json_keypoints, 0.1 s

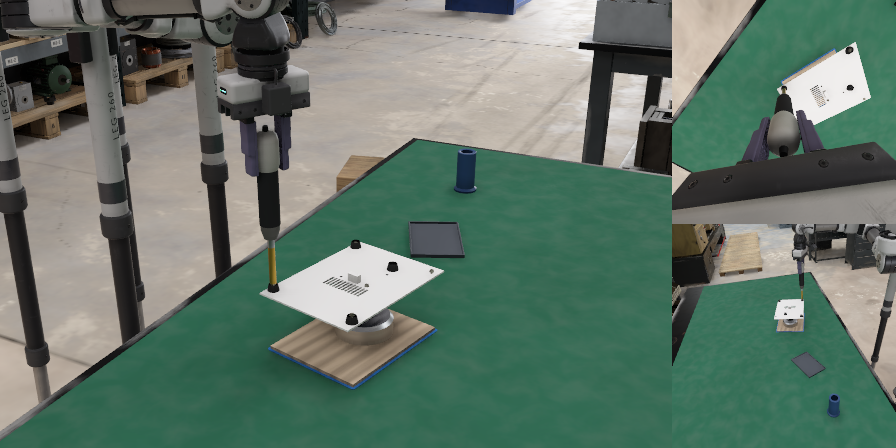R 569 -333 289, 0 0 -100, 50 86 0, 35. Base. Camera 1153 -1236 670, -43 81 -40, 88 47 -1
{"arm": {"points": [568.7, -333.5, 408.6, 555.3, -356.8, 288.5, 582.6, -309.6, 288.7]}, "base": [0.0, 0.0, 0.000]}

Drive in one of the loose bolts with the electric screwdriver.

{"arm": {"points": [567.8, -333.2, 409.6, 557.1, -352.2, 289.5, 579.6, -313.5, 289.7]}}
